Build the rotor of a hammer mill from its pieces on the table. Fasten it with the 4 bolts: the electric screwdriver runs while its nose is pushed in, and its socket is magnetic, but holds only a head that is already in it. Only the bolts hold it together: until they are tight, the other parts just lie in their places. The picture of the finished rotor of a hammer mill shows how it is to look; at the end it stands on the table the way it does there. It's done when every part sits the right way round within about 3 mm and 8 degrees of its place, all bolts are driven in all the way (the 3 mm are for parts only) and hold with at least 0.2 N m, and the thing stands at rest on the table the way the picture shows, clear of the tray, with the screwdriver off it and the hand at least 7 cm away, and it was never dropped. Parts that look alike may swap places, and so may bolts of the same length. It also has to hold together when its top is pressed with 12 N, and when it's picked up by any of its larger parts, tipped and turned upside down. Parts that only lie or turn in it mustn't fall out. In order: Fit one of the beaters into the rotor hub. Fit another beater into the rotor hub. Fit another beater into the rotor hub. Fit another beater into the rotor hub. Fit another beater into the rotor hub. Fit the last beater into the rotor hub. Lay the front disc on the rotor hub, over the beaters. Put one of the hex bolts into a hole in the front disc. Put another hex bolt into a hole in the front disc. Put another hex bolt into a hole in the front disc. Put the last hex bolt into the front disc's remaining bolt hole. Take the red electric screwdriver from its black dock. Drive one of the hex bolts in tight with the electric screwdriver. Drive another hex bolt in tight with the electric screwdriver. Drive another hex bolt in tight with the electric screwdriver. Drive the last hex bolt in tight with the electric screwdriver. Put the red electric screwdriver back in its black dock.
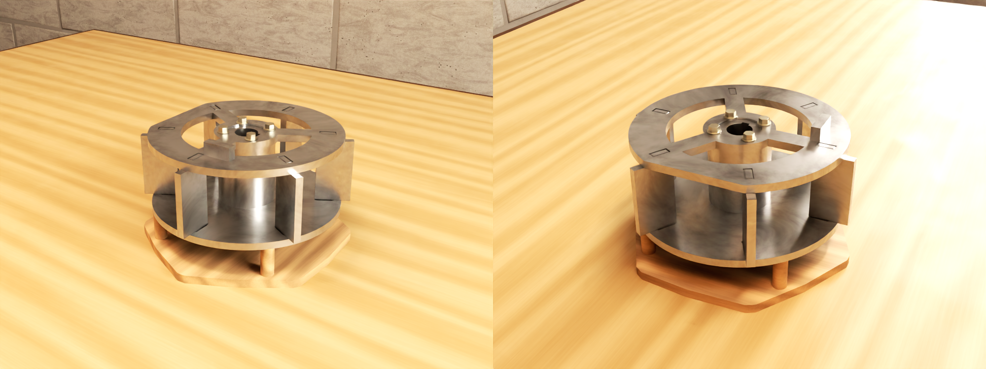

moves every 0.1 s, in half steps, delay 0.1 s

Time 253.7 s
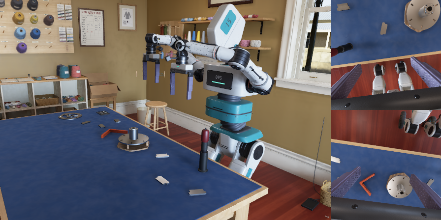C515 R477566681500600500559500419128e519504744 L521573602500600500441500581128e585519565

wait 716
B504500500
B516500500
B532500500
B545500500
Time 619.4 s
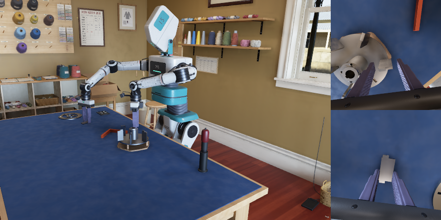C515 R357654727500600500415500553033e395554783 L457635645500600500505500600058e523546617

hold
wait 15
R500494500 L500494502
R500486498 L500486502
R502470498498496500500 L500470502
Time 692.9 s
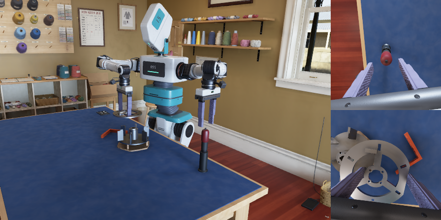C515 R441613650500600502445498584110e397541710 L549595550500600500427500432066e575538620

R538506419496510499500
R538510421496510499500
R531516434496510499500
R523520451496508499500
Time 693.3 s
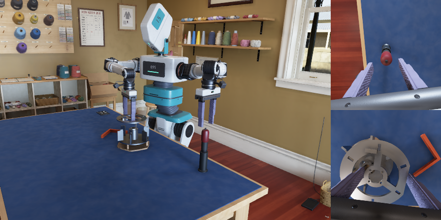C515 R449617634499600501453499588110e413544698 L549595549500600500427500432066e575538620

R512524467
R505530485
R499524496498500500500
R498514500
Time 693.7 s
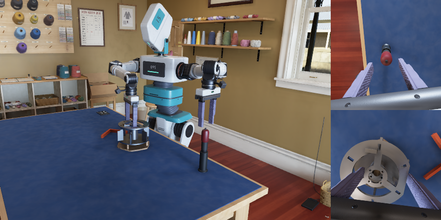C515 R451623629499600501454499589110e418548695 L549595550500600500427500432066e575538620

R500504500
hold
R500494500498500498500
hold
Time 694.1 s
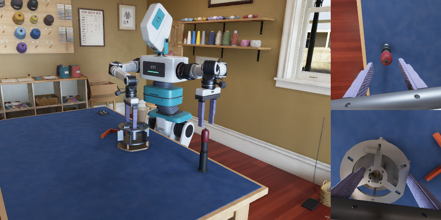C515 R451625629500600500455499589110e418549695 L549595550500600500427500432066e575538619

hold
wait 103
R500498500
R500502500
R500504500
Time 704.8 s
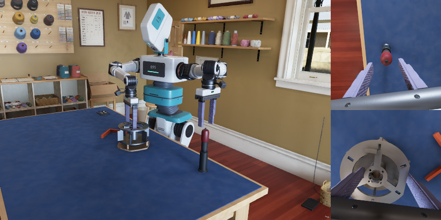C515 R451625629500600500455500589110e418549696 L549595550500600500427500432066e575538619

R500500498
R500498498
R502498500
R502498500
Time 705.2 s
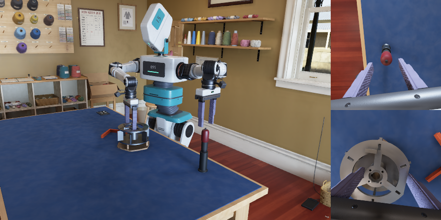C515 R451627629500600501455499589110e418550695 L549595550500600500427500432066e575538619

R502498500
R502500500
hold
hold
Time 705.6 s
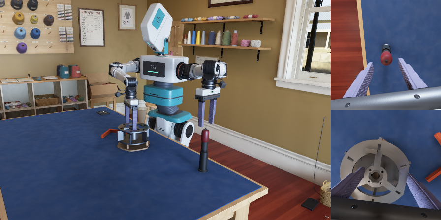C515 R451627629499600501455499589110e418550695 L549595550500600500427500432066e575538619

hold
hold
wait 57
R500496500501500496500
R500496498501500494500
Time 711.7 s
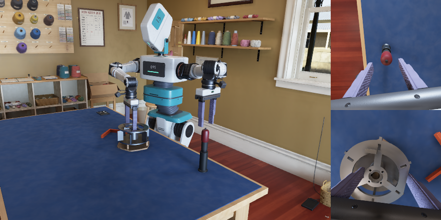C515 R451627630500600501455499589110e418550695 L549595550500600500427500432066e575538619

hold
R500498500499500496500
R500500500
hold
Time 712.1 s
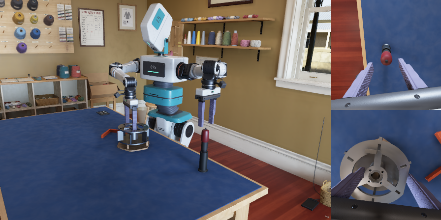C515 R451627629502600502455499589110e418551695 L549595550500600500427500432066e575538619

hold
hold
hold
hold
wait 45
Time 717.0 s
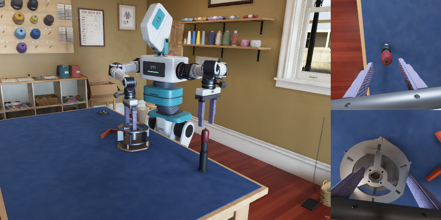C515 R451627629503600502455500589110e418551696 L549595550500600500427500432066e575538619

hold
R500496498
R502492500501500496500
R502488500501500494500
